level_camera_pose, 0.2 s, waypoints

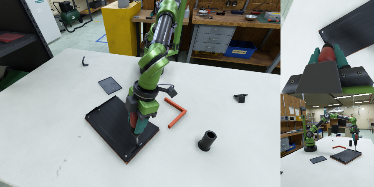R -24 377 253, -24 96 -12, -47 0 88, 41. Camera 542, -2 69 73, 100 2 0
R494594313476596488453500588041

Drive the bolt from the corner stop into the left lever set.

R494594313476596487452500588031
